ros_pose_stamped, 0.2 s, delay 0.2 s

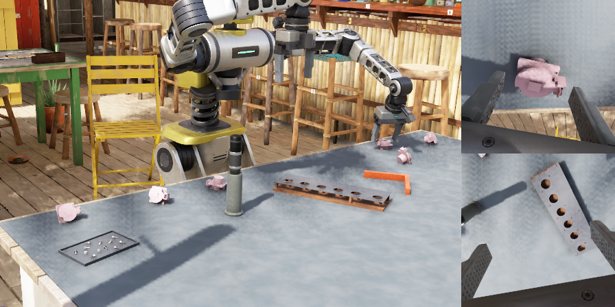R 389 -105 333, 0 0 -100, 0 100 0, 110. L 325 504 44, -30 17 -94, -49 -87 0, 72. Base. Camera 1397 -1352 589, -67 68 -29, 70 71 2
right_pose: {position: {x: 0.3895, y: -0.1051, z: 0.3328}, orientation: {x: -0.002, y: -1.000, z: 0.001, w: 0.002}}
right_gripper: {position: 0.1100}
left_pose: {position: {x: 0.3252, y: 0.5035, z: 0.0437}, orientation: {x: -0.953, y: 0.251, z: 0.166, w: 0.043}}
left_gripper: {position: 0.0720}
base: {forward: 0.0000, left: 0.0000, turn_left: 0.000}

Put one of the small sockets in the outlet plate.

right_pose: {position: {x: 0.3895, y: -0.1050, z: 0.3332}, orientation: {x: -0.002, y: -1.000, z: 0.001, w: 0.002}}
left_pose: {position: {x: 0.3224, y: 0.5048, z: 0.0357}, orientation: {x: -0.953, y: 0.247, z: 0.167, w: 0.042}}
base: {forward: -0.0002, left: 0.0000, turn_left: 0.000}
